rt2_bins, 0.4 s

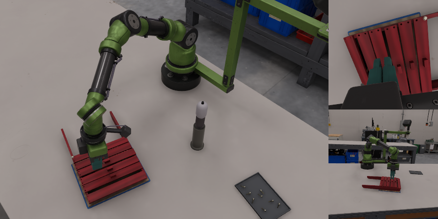R 536 189 96, 10 -3 -99, -32 -95 0, 6. Camera 744 731 910, -45 -51 -73, -75 67 0

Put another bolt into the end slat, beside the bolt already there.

0 143 114 110 128 124 139 255
